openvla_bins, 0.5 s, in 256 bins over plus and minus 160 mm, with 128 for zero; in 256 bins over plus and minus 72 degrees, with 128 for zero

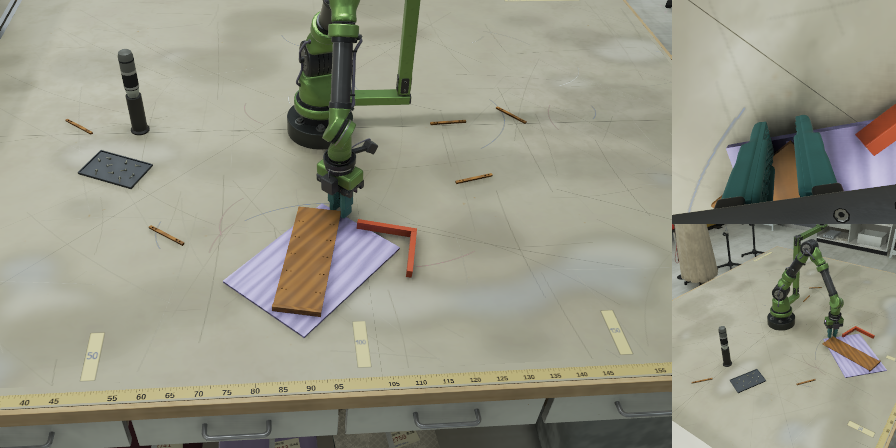R 10 -37 1590, 2 70 71, 77 44 -46, 21. Camera 1079, 2 -73 -68

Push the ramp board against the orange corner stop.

135 118 128 128 128 128 54
